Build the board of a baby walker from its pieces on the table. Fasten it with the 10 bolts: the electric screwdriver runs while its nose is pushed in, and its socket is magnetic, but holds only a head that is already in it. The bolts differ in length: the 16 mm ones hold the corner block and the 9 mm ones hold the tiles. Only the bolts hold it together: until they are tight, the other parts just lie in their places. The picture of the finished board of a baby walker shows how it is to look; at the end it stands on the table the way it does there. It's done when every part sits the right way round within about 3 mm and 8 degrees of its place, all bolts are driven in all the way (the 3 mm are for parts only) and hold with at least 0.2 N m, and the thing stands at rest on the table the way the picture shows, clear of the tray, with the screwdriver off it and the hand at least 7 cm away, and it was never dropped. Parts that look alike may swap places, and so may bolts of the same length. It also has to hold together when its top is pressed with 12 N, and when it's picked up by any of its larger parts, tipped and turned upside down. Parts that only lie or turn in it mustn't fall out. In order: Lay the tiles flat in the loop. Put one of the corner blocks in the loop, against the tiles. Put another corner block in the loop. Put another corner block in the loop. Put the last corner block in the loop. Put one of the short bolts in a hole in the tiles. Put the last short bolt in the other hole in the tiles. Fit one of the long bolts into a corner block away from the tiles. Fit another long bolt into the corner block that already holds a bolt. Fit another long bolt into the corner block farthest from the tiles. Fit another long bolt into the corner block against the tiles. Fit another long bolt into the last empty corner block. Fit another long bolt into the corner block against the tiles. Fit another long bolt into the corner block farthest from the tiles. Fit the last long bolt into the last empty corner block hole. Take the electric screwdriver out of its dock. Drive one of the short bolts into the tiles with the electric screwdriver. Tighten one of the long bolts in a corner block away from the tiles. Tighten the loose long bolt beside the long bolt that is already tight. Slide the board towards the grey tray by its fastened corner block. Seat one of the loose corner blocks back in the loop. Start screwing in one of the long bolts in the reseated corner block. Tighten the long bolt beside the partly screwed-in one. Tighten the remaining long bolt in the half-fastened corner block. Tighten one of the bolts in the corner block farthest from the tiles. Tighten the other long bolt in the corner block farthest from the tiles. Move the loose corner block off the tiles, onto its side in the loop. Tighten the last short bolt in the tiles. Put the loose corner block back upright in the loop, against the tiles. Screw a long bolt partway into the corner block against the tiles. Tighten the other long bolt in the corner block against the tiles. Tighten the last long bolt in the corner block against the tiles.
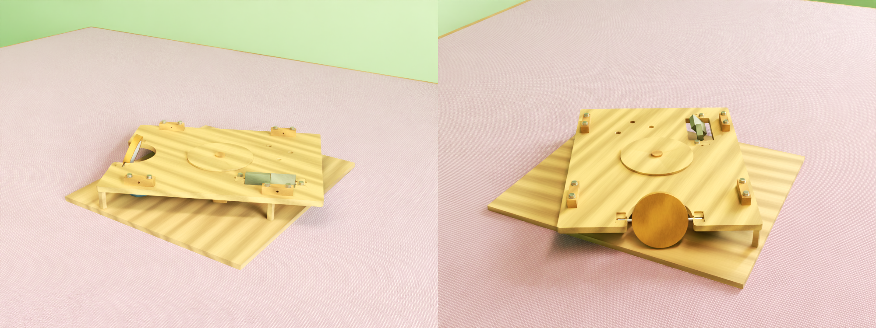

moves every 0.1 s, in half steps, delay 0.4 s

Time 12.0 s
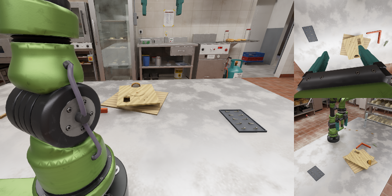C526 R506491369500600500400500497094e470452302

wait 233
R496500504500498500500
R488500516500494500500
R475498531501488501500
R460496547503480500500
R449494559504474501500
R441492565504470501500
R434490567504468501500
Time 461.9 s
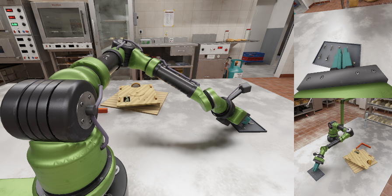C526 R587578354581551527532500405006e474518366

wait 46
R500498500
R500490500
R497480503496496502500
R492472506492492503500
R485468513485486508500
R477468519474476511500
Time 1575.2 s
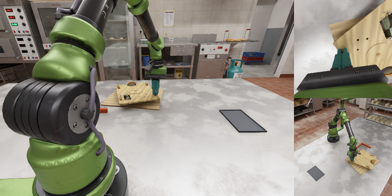C526 R505571402500600502402500521005e478472341

hold
hold
hold
hold
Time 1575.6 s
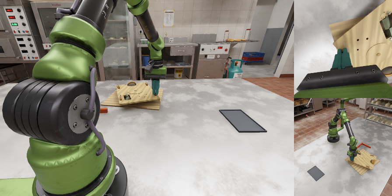C526 R505571402500600502402500521005e478472341

hold
hold
hold
hold
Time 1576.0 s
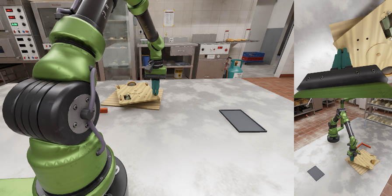C526 R505571402500600502402500521005e478472341

hold
hold
hold
hold
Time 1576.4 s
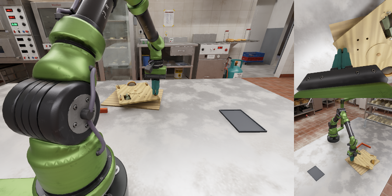C526 R505571402500600502402500521005e478472341

hold
hold
hold
hold
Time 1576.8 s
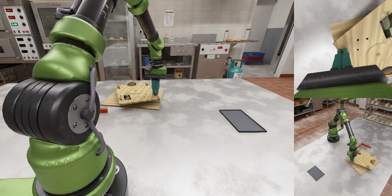C526 R505571402500600502402500521005e478472341

hold
hold
hold
hold
